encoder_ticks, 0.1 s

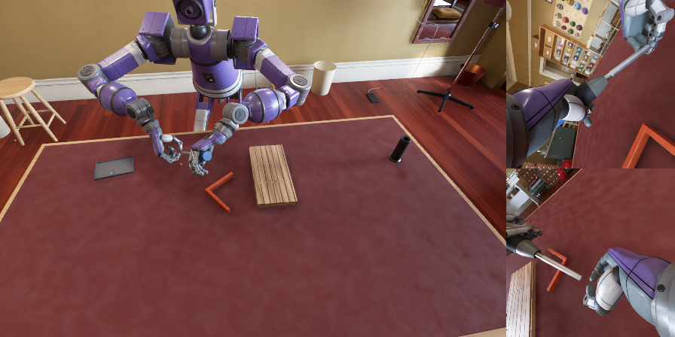R joints 101 49 -82 113 68 -45 110, 506 -10 86, -17 85 -50, 81 -17 -56, 1, tips 17 35 106, 18 59 108, 6 43 74, -10 40 66. L joints 103 50 -73 103 55 -38 -8, 641 116 143, 55 3 -83, -44 86 -26, 0, tips 19 -68 114, 22 -74 125, 5 -42 121, -13 -61 121. Torso joints 333. Base. Camera 1212 335 789, -68 -6 -73, -11 99 2
3194,2607,1110,3338,2818,1535,3301,1,17,35,106,18,59,108,6,43,74,-10,40,66,3223,2615,1213,3221,2677,1617,1961,0,19,-68,114,22,-74,125,5,-42,121,-13,-61,121,333,0,0,2048

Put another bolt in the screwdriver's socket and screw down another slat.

3194,2607,1110,3339,2817,1535,3301,1,18,36,106,18,58,108,6,44,74,-10,40,66,3218,2619,1219,3235,2655,1604,1987,0,22,-88,99,21,-63,123,5,-36,118,-13,-61,121,333,0,0,2048
